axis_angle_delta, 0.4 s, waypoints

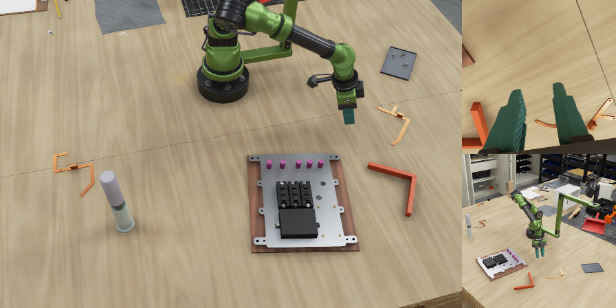R 289 304 82, 10 26 -96, -94 35 0, 32. Camera 1047 -240 1033, -59 15 -79, 24 97 0

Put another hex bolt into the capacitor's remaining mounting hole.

position: -8.9 12.4 -0.4; rotation: 0.41 -0.16 -0.90 3.5; gripper: 3.6
